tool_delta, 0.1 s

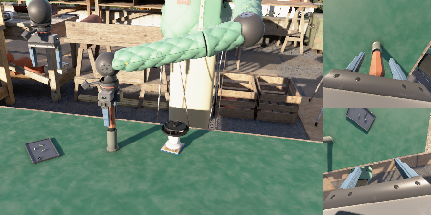R -455 387 1220, 0 100 0, -98 0 18, 97. L -176 533 1038, 0 100 0, 18 0 98, 70. Base. Camera 668, 1 42 91, 100 -3 0

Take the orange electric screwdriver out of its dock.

R500500500 L500500503500500500500 B500500500
